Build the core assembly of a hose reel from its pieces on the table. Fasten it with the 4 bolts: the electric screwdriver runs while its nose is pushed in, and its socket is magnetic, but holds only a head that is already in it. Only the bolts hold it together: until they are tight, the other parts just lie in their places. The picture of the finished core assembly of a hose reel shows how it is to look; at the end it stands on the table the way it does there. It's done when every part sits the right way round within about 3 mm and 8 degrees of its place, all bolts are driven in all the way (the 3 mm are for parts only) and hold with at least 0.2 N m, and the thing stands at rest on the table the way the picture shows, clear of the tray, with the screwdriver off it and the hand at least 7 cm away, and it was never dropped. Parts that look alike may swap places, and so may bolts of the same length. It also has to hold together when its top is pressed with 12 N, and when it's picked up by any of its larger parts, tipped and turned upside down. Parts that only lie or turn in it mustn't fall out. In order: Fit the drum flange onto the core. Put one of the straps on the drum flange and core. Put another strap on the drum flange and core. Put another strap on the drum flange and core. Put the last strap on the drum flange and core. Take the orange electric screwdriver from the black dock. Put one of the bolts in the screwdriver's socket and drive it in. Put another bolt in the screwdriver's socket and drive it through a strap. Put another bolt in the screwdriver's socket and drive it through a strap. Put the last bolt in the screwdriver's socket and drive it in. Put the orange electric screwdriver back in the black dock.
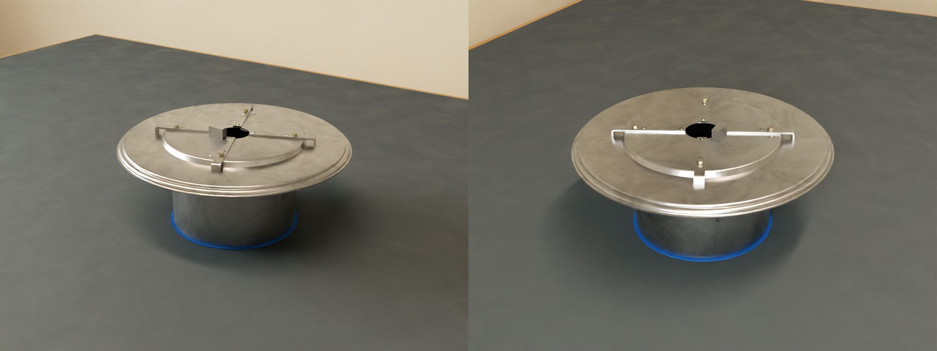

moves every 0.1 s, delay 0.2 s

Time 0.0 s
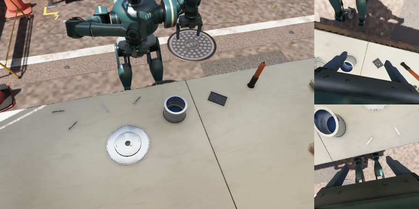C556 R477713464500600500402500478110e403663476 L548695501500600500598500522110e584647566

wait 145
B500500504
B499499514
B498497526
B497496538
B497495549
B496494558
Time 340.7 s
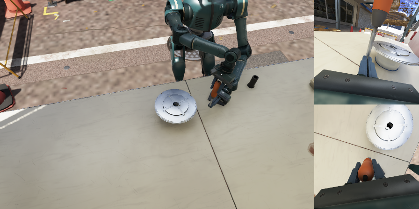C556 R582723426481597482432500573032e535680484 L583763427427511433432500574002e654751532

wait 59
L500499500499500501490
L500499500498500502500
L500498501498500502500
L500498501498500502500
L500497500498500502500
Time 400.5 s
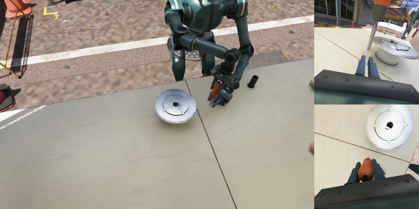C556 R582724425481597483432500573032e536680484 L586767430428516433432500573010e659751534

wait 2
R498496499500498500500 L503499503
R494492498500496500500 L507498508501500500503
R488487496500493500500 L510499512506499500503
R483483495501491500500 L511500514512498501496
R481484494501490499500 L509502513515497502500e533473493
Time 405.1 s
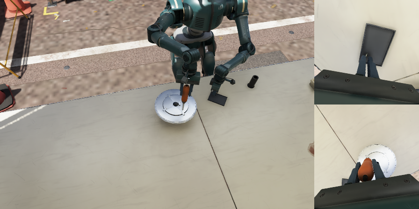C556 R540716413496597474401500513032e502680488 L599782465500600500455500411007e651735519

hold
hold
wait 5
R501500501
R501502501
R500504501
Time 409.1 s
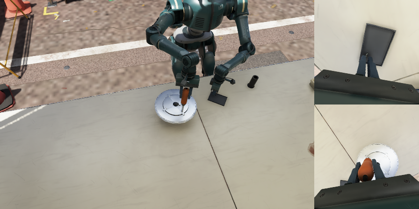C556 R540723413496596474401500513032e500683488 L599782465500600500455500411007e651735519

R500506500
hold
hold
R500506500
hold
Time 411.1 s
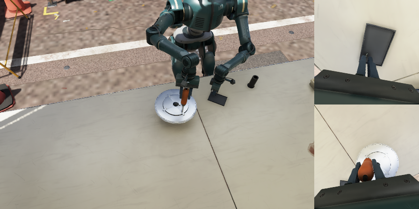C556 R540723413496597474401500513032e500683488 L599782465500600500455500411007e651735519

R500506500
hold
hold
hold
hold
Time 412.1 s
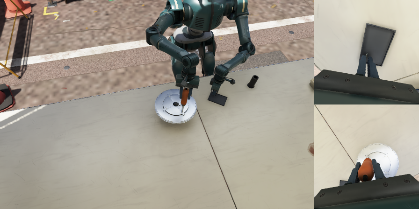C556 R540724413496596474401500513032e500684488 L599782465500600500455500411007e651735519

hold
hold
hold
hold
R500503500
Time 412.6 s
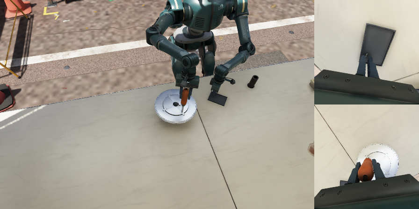C556 R540724413496596474401500513032e500684488 L599782465500600500455500411007e651735519

R500501500
R500498500
R500495500
R501492500
R501487500
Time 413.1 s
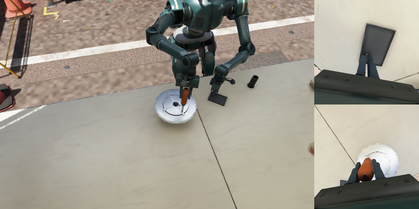C556 R540723413496597474401500513032e500683488 L599782465500600500455500411007e651735519

R501486501
R500489500
R500491500
R500493501
R500496501
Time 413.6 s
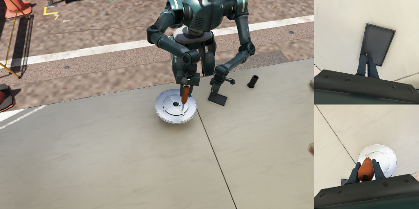C556 R540718413496597475401500513032e501681488 L599782465500600500455500411007e651735519

hold
hold
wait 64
L500501500500499500500
L501503500501498500500
L501504500501497500500
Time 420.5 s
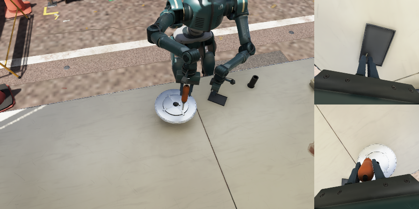C556 R540717413496597474401500513032e501680488 L599782465500600500455500411007e651735519

L500505500500497500500
L500505500
L501505500500499500500
L501503500500499500500
L501502500
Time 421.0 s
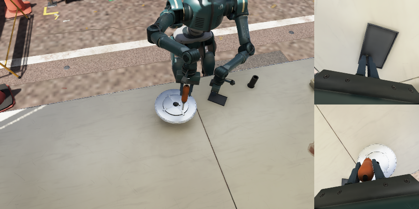C556 R540717413496597474401500513032e501680488 L599785465500600500458500409007e651736519

L500502500
hold
hold
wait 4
L500501500500500500493
hold
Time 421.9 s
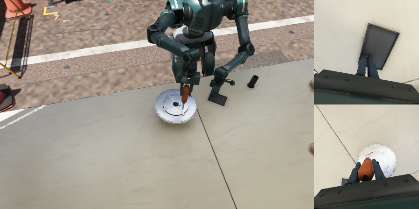C556 R540717413496597474401500513032e501680488 L600786465500600500459500409007e651736519

hold
hold
hold
hold
hold
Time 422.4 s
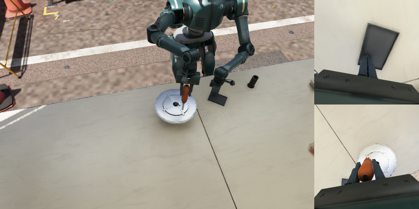C556 R540717413496597474401500513032e501680488 L600786464500600500459500409001e651736519

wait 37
R501497501 L500500501
R503493502 L500498500
R509489506500502500500e504491501 L500495500
R516485511500505500500 L500490501499500500500
R524484516501508500500 L500487503497502499500
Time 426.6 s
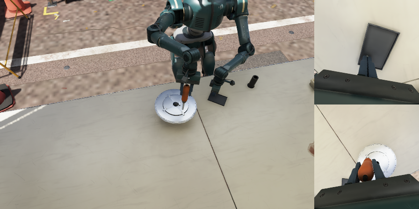C556 R541716413496597475401500513032e502680488 L600786465500600500459501409002e651736519

R532485520501510500500 L499483507493504496500
R538489524500512500500 L498481511489506493500e512494500
R540494528500513500500 L498479516485508490500e517486497
R541498529501513500500 L497478520482510488500e518476492
R542500528501513500500 L497477523480511485500e513466487
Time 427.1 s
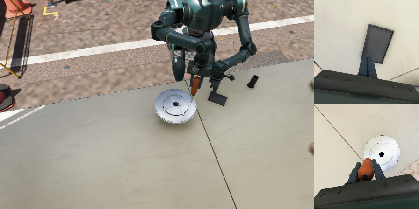C556 R554709422493597476404500528032e508675487 L599778467506599490454494411002e654735519

R541501527500513500500 L498478521480511484500e504458484
R542501529500513500500 L498478517481511483500e494453482
R541502529500512499500 L500483509482510482500e484452483
R541505529500512500500 L504490499482509481500e477454485
R539508528500513500500e531496501 L507497487482509480500e472462489
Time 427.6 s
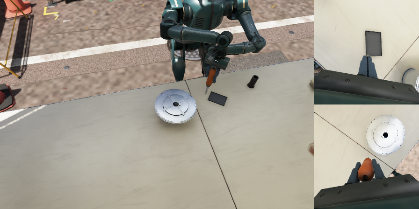C556 R577709437487597479414499550032e520672486 L598766478525585453434479427002e659717512

R538512527499513500500e531493504 L510505477482508480500e470474493
R534514523499511500500 L511509471482507480500
R529519520500509500500 L510512469482506479500
R521519515500507500500 L508512470483505479500
R512517509500504500500 L505511474485504481500
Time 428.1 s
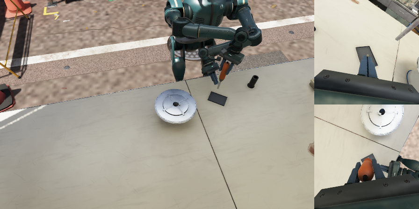C556 R597715451483597481427500568032e536670487 L602766470541552425418485445002e645700507

R506513505500502500500 L504509481489503485500e482519503
R503509502 L502507487492502490500
R501505501 L501505492495501494500
L500502497
hold
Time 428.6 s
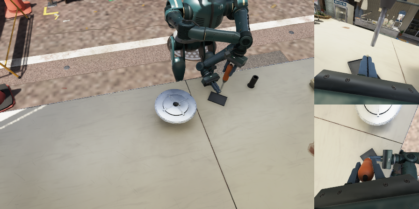C556 R604723456481597483432500573032e542674486 L605771457546518413412499453002e634709508

hold
hold
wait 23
L500499500
L500498500
L500496500
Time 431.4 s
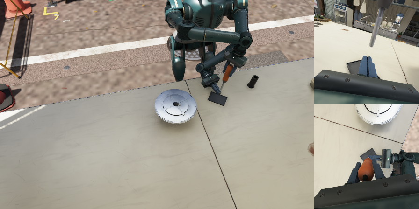C556 R603724456481597483432500573032e542674486 L605772457546516413412500453002e633710508

L500493500
L500492500
L500492500
L499492500
L499493500
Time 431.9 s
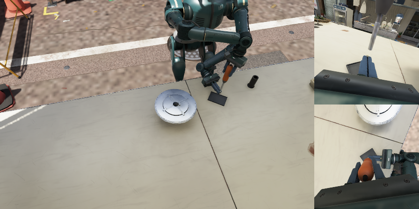C556 R603724456481597483432500573032e542674486 L605769457546516413412500453002e633708508

L500494500
L500495499
L500495499
L500495500
L500495501
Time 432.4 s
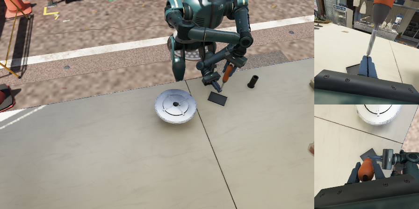C556 R603724456481597483432500573032e542674486 L605766456546516413412500453002e634705508

L500496500
L500495499
L500495500
L500495500
L500495500
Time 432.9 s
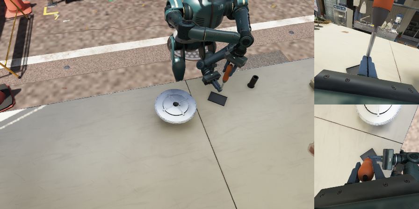C556 R603723456481597483432500573032e542674486 L605764456546516413412500453002e635704507

hold
hold
L500497500
L500497500
L500496500
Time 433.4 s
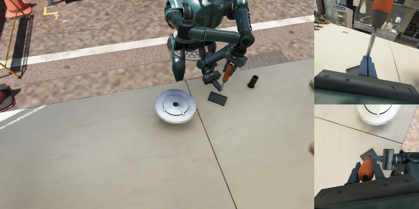C556 R604723456481597483432500573032e542674486 L605763456546517413412500453001e635703507

hold
hold
L500497500
hold
hold
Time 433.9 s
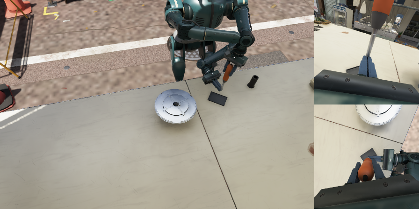C556 R604723456481597482432500573032e542674486 L605762456546516413412500453001e635703507

hold
L500498500
L500500500
L500503500
L500503500
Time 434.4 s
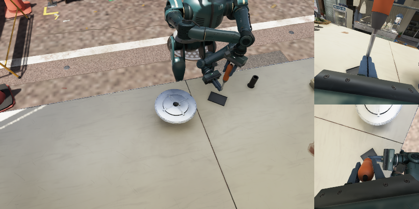C556 R604723455481597482432500573032e542674486 L605762456546516413412500453002e635702507

L500503501
hold
hold
hold
hold
